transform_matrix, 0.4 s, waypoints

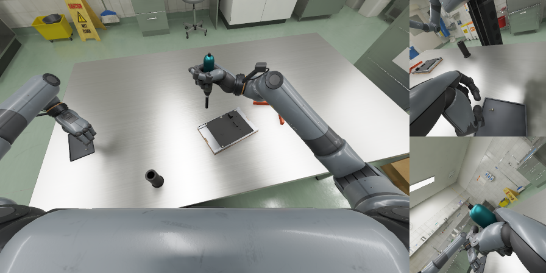R 486 42 305, -43 90 1, 90 43 7, 0, tips 38 59 105, 24 38 69, 6 37 69, -13 33 63. L 421 498 42, -19 7 -98, 37 93 0, 0, tips 18 -34 107, 25 -59 109, 6 -44 75, -13 -40 66. Base. Head 0 60. Camera 117 0 611, 50 0 -87, 0 -100 0
right matrix: -0.053 0.901 -0.431 0.486 -0.039 0.430 0.902 0.042 0.998 0.065 0.012 0.305; gripper: 0.000; thumb: 0.038 0.059 0.105; index: 0.024 0.038 0.069; middle: 0.006 0.037 0.069; ring: -0.013 0.033 0.063
left matrix: -0.907 0.374 -0.193 0.421 0.367 0.927 0.074 0.498 0.207 -0.004 -0.978 0.042; gripper: 0.000; thumb: 0.018 -0.034 0.107; index: 0.025 -0.059 0.109; middle: 0.006 -0.044 0.075; ring: -0.013 -0.040 0.066
base: 0.000 0.000 0.000
head: -0.002 1.046

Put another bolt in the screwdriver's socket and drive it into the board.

right matrix: -0.034 0.893 -0.448 0.490 -0.021 0.448 0.894 0.044 0.999 0.039 0.003 0.314; thumb: 0.037 0.061 0.104; index: 0.024 0.047 0.056; middle: 0.007 0.044 0.059; ring: -0.013 0.042 0.055
left thumb: 0.018 -0.035 0.107
head: -0.004 1.046
